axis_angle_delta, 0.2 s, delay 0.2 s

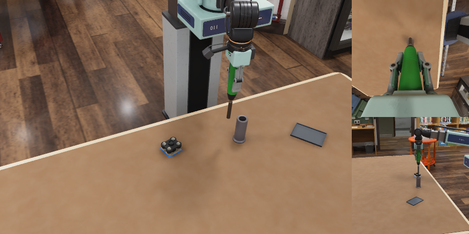R 538 -206 254, -1 0 -100, -98 18 1, 33. Base. Camera 1270 -720 879, -69 30 -66, 40 92 0

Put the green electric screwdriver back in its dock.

position: 1.1 5.1 -2.3; rotation: 0.92 0.39 0.00 0.7; gripper: 2.3
